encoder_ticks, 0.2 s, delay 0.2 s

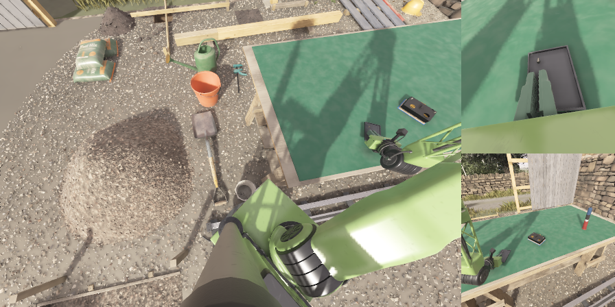R joints 10 52 137 139 67 -6, 775 19 10, 73 49 -49, 56 -83 0, 6. Torso joints 578. Base. Camera -21 235 713, 25 26 -93, 72 -69 0
2164,2635,3605,3628,2811,1976,6,578,0,0,2048

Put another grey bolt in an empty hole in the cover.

2172,2618,3589,3578,2798,1949,0,578,0,0,2048
